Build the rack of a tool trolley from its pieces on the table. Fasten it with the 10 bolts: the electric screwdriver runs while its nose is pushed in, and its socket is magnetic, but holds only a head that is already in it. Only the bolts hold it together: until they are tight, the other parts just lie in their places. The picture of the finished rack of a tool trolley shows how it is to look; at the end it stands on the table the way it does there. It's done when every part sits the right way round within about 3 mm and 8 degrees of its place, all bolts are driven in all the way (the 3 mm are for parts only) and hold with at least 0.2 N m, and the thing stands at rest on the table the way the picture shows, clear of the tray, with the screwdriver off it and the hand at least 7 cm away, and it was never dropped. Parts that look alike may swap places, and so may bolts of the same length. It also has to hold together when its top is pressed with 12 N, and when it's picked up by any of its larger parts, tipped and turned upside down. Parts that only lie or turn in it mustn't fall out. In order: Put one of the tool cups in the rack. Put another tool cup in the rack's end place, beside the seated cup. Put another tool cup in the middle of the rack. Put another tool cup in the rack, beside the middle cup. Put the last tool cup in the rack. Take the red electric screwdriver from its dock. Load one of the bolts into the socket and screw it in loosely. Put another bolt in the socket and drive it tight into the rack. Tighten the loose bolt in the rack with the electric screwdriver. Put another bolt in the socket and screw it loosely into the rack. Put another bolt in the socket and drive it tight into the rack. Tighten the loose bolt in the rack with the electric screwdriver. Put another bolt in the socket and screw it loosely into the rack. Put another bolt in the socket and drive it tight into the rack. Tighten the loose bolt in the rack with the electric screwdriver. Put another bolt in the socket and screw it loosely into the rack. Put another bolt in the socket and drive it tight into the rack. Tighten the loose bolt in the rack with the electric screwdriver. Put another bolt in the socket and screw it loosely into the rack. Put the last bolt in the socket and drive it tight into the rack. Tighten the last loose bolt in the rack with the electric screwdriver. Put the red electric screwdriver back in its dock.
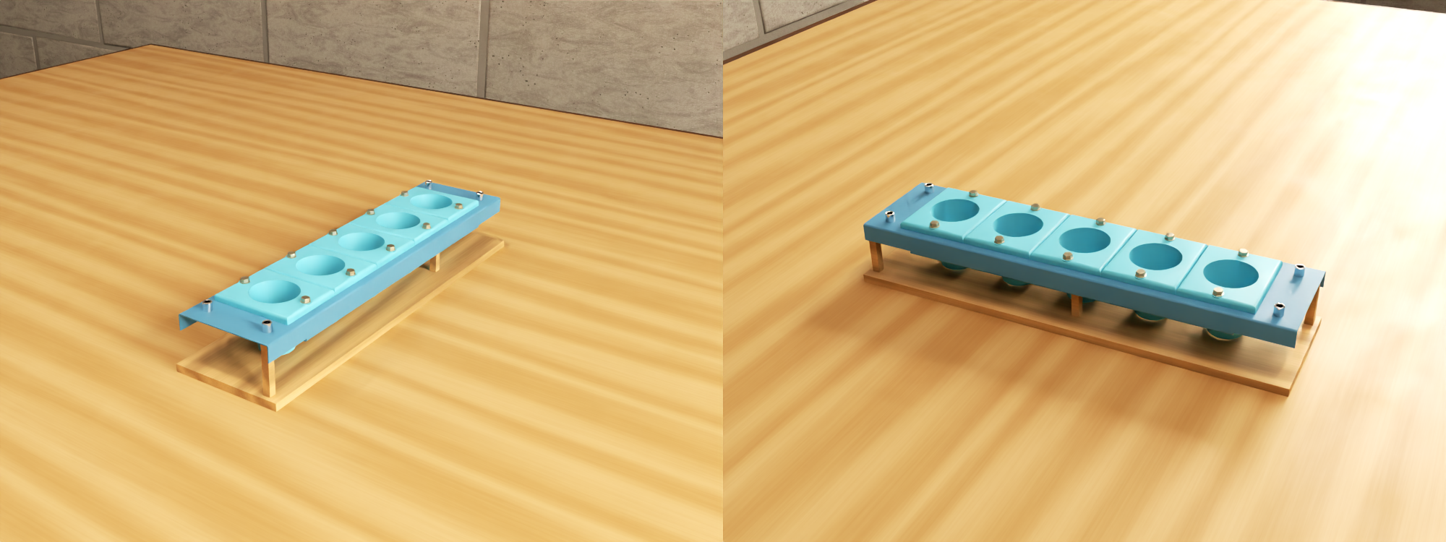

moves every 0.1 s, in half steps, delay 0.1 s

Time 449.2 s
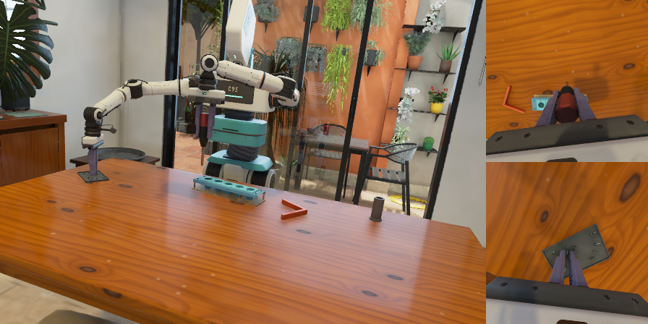C514 R338626638498600501504501400010e363530707 L466558585502600498406503534035e536508603

R501502502
R500502500500500500490
hold
hold
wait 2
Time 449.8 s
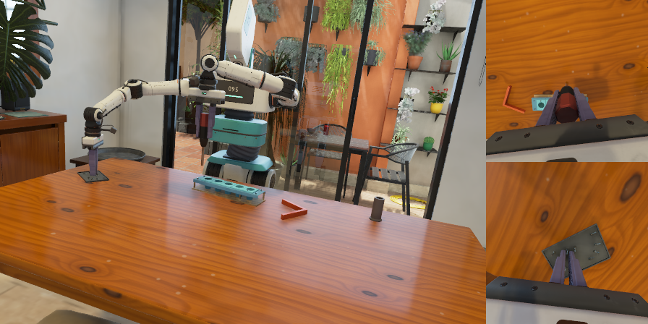C514 R338626638498600501504501400002e363530707 L466558585502600498406503534035e536508603

L500498500
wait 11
R500500500
R500492500
R504482499498500499500
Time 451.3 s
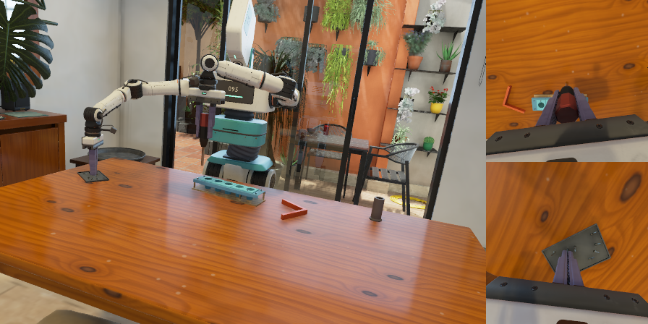C514 R338626638498600501504501400002e363530707 L466558585502600498406503534035e536508603

R510472497497502497500
R521466492496504493500
R542466480494506485500
R565472472490508478500
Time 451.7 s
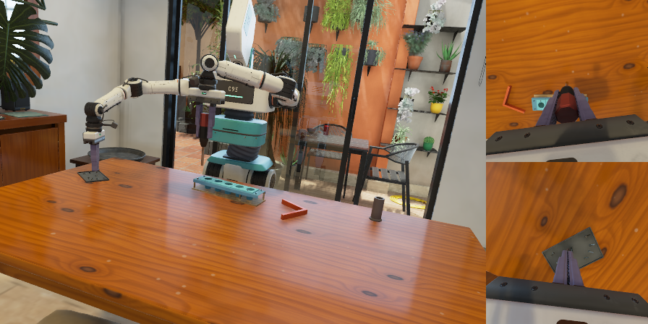C514 R342620637502600498502498400002e362528709 L466558585502600498406503534035e536508603

R587480463486510471500
R598486458483512467500
R598490458485514467500
R596490459486514464500
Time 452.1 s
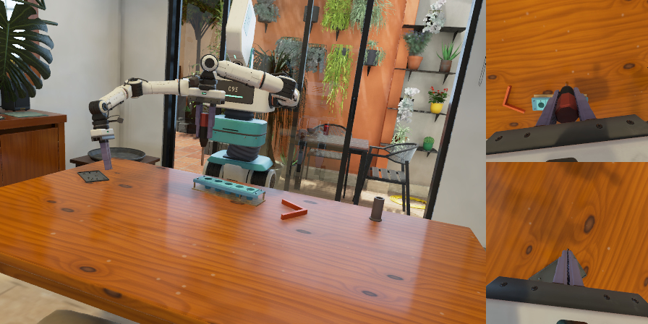C514 R361616628522596486492488401002e362529711 L466558585502600498406503534035e536508603

R598488458485512463500e502510499
R602488457485512463500
R604488456485512463500
R604486456485512463500
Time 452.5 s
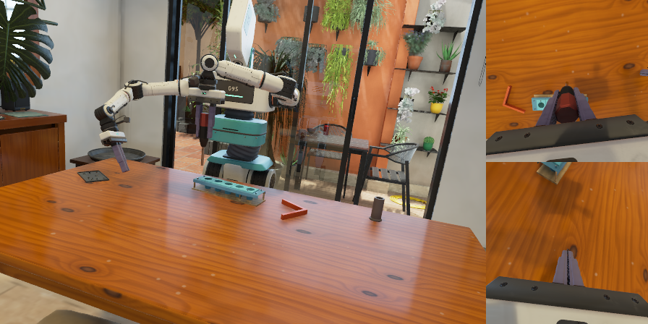C514 R384613619546585474478482404002e363531711 L466558585502600498406503534035e536508603

R602484455487512462500
R600484456489510461500
R594486459489508461500
R591486462490508463500e514536482
